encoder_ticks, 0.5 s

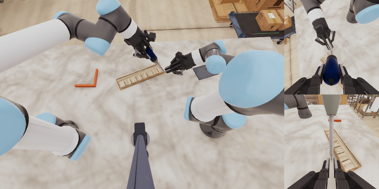R joints -18 -11 146 113 41 62, 377 -189 121, 0 80 -60, 100 0 0, 10. L joints 31 -1 111 127 63 -78, 379 -59 279, -1 -53 -85, -92 34 -20, 36. Camera -100 -3 841, 41 -2 -91, -6 -100 0
1845,1924,3710,3339,2511,2758,10,2403,2038,3310,3496,2763,1158,36

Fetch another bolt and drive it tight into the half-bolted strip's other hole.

1733,1852,3705,3298,2605,2854,10,2400,2025,3297,3428,2812,1139,26
